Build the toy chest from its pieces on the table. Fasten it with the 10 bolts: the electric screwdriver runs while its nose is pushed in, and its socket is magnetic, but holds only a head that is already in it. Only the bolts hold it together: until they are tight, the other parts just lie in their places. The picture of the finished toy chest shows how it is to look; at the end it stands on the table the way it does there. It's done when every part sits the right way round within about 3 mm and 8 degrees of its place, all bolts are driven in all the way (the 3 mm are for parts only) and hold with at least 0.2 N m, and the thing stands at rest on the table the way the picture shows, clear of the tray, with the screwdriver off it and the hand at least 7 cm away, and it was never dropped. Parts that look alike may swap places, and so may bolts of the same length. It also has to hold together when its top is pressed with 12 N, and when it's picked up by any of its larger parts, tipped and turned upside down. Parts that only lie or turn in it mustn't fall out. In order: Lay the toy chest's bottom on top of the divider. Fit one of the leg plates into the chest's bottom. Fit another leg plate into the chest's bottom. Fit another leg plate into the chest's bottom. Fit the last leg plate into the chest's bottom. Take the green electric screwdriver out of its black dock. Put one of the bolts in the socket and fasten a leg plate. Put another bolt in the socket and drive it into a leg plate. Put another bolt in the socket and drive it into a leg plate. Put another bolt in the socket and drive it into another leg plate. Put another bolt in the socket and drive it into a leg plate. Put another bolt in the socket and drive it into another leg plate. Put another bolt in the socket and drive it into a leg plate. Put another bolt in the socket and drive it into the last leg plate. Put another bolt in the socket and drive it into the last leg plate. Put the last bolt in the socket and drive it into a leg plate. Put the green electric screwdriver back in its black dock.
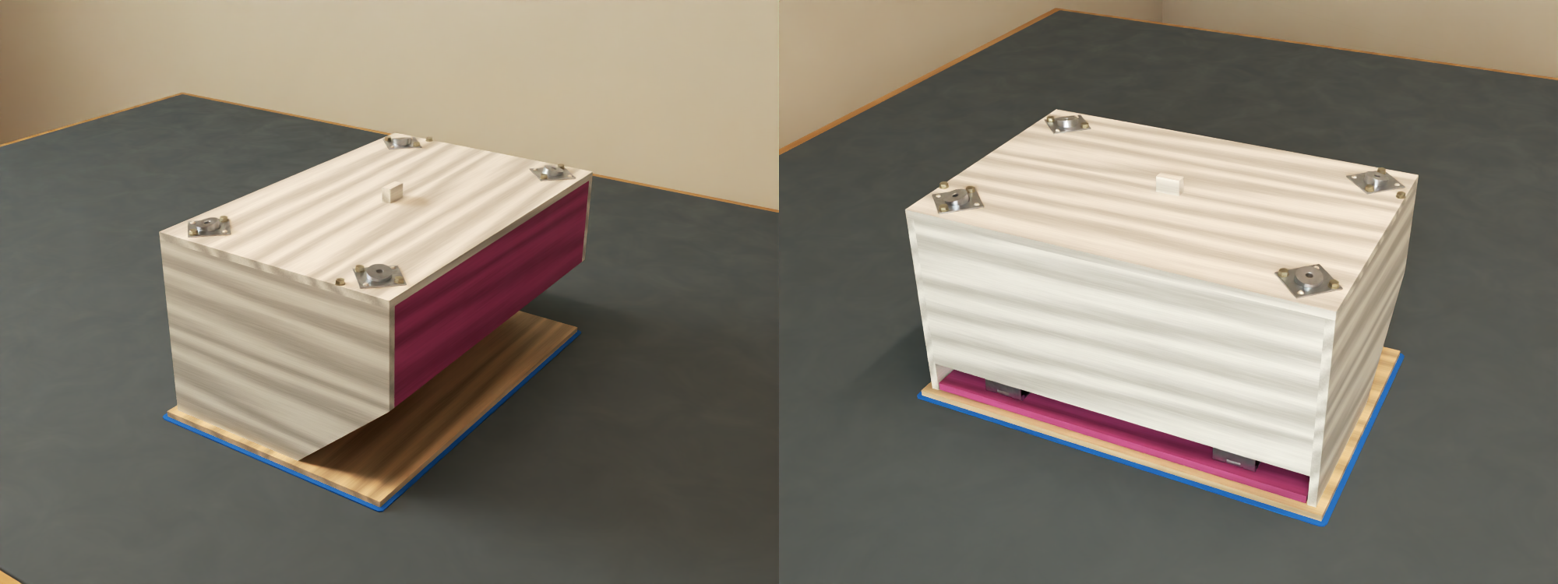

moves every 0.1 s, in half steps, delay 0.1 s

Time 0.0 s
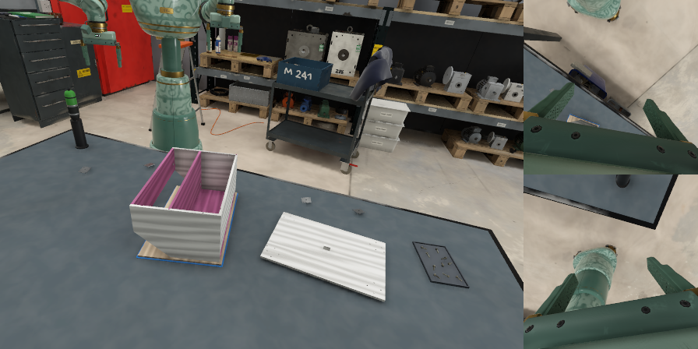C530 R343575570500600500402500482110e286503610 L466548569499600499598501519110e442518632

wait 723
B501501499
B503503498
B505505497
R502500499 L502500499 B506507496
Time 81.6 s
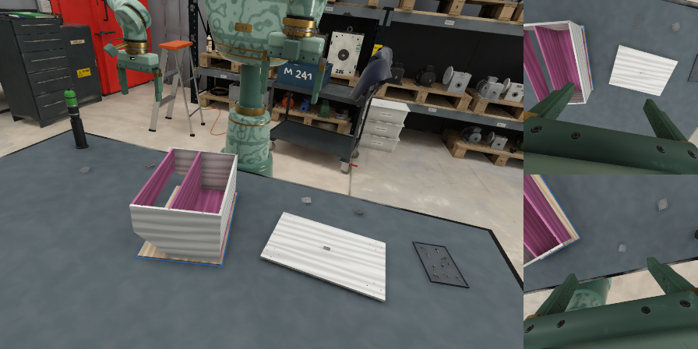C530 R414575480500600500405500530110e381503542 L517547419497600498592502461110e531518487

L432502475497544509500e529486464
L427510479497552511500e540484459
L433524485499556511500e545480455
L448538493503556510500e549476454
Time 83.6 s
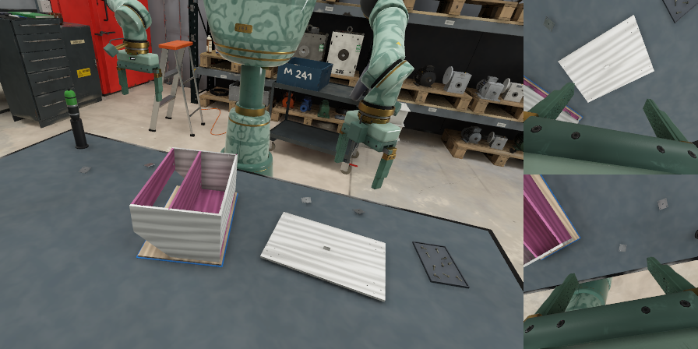C530 R414575480500600500405500530110e381503541 L561580396499600501547501412110e572492459

L501500502
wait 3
R500498500 L498498501
Le518506503
hold
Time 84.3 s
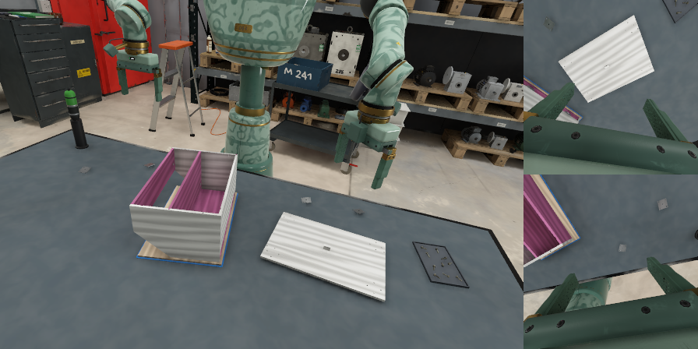C530 R413575480500600500405500530110e381504541 L561580396499600501547501412110e573493459

Re492512500 Le526512503
Le526512503
R501500502 Le528516502
L500496500e523514501
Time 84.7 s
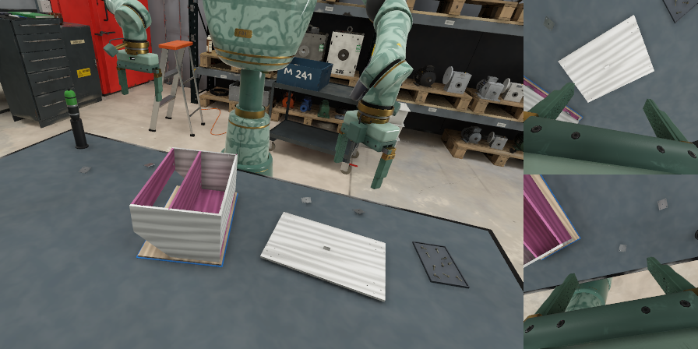C530 R414575480500600500405500530110e379507541 L561580396499600501547501412110e578496460

Re491516499 L502498501500500500500e524516503
Re491518497 L500498500e523518501
Re491520497 L500498500e523520501
Re488522495 Le523520501
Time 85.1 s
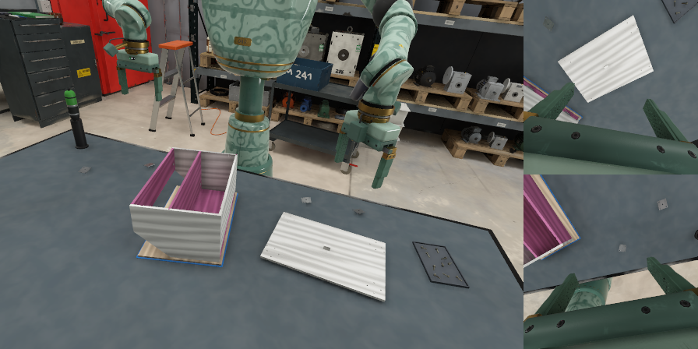C530 R414575480500600500405500530110e377511541 L561580396499600500547501412110e583500460

R500498500e488522495 Le523520499
Re488524493 Le523522499
Re488524493 Le521524500
Re488524493 Le521526500
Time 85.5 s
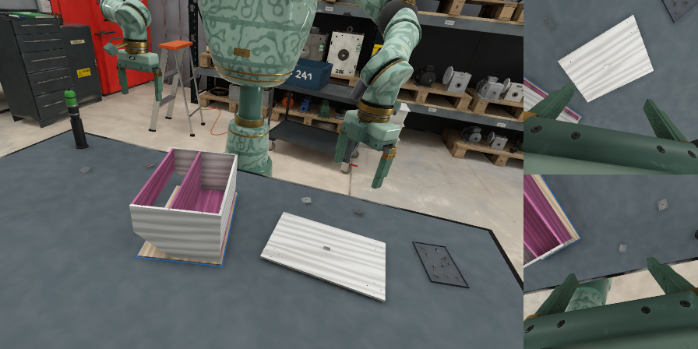C530 R414575480500600500405500530110e374516540 L561580396499600500547501412110e588504460

Re487524491 Le519526500
Re487524491 Le518526499
Re487524491 Le518526499
Re488524489 Le516528499
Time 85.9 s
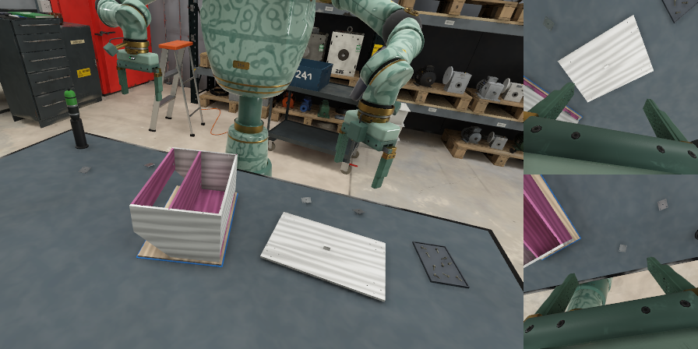C530 R414575480500600500405500530110e371521538 L561580396499600500547501412110e592510460

Re488524489 Le516528497
Re488522489 Le514526498
Re488520489 Le514526498
Re488520489 Le511528496
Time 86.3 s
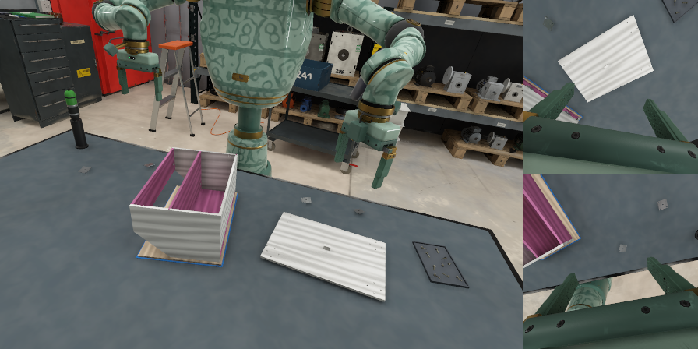C530 R414575480500600500405500530110e369526536 L561580396499600500547501412110e595516459

Re490520488 Le511526496
Re490520488 Le510526497
Re490518488 Le510524497
Re490516488 Le509524495
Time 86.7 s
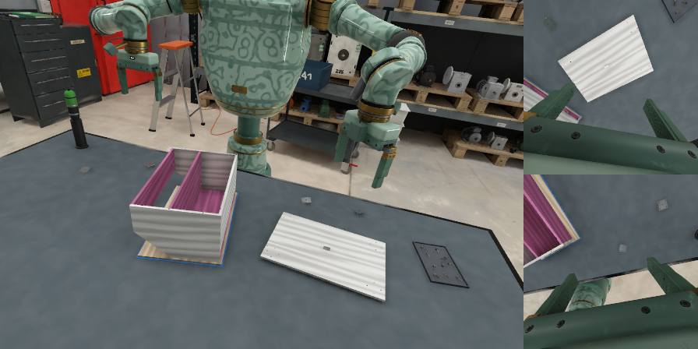C530 R414575480500600500405500530110e367530533 L561580396499600500547501412110e598521459

Re490516488 Le507524496
Le507522496
hold
Re494510494 L501502502e503518497
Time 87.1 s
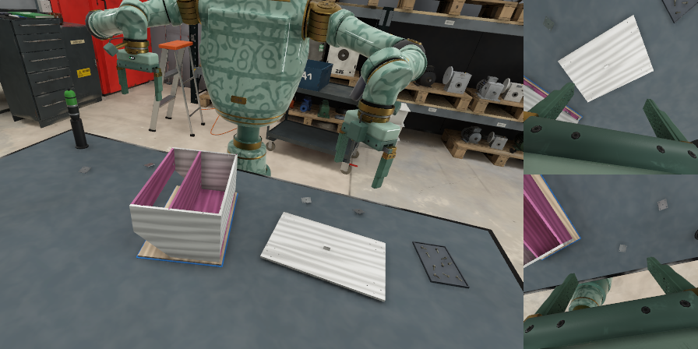C530 R414575480500600500405500530110e365533531 L561580396499600500547501412110e599525458

hold
R501504502e493514492 Le505522496
hold
Re496510493 Le503516497
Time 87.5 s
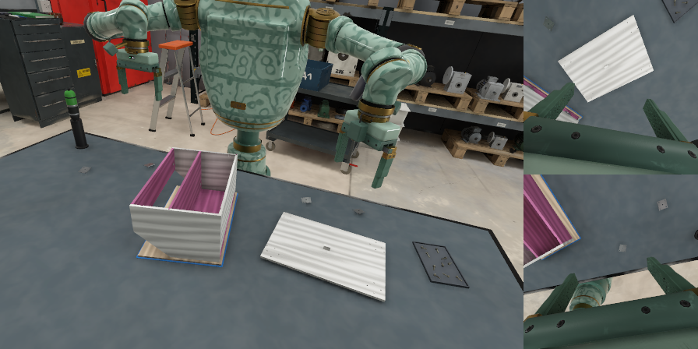C530 R414575480500600500405500530110e364535530 L561580396499600500547501412110e600529457

hold
hold
R500500500 L500500500
hold
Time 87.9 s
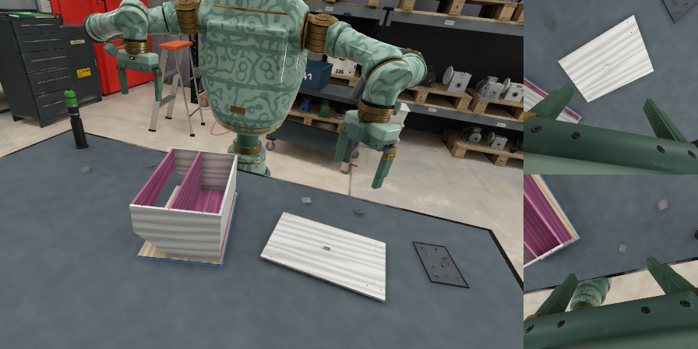C530 R414575480500600500405500530110e364535529 L561580396499600500547501412110e600530457

hold
hold
hold
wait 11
L500498500500500500494
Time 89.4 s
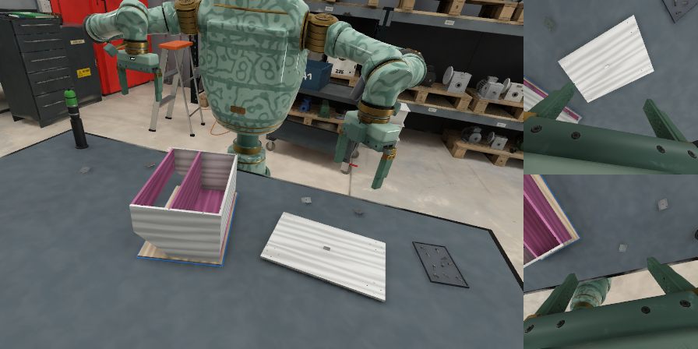C530 R414575480500600500405500530110e364535529 L561580396499600500547501412110e600530457

L499504502500504500500
L495514504500508500484
L495534506500516500500
L494554506500524500484
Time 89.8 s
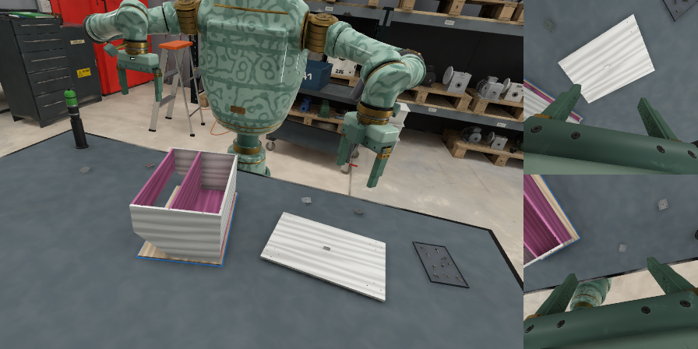C530 R414575480500600500405500530110e364535529 L561584397499600501542501409088e600531457

L494568506498530501500
L493576504498534501484
L495580504500536500500
L495580504500536500484
